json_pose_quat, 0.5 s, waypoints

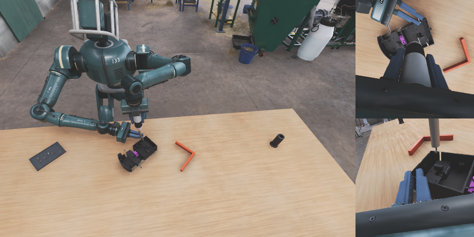R 440 163 67, 24 95 -21, 97 -25 0, 7. L 478 166 248, 0 0 -100, -4 100 0, 37. Base. Camera 1007 234 863, -64 15 -75, 15 99 6
{"right": {"position": [0.440, 0.163, 0.067], "rotation": [0.386, -0.615, -0.476, -0.496], "gripper": 0.007}, "left": {"position": [0.478, 0.166, 0.248], "rotation": [0.000, -0.019, 1.000, -0.002], "gripper": 0.037}, "base": [0.000, 0.000, 0.000]}

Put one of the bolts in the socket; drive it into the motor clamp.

{"right": {"position": [0.440, 0.163, 0.065], "rotation": [0.386, -0.616, -0.477, -0.494], "gripper": 0.009}, "left": {"position": [0.475, 0.170, 0.199], "rotation": [-0.002, 0.003, 1.000, 0.000], "gripper": 0.001}}
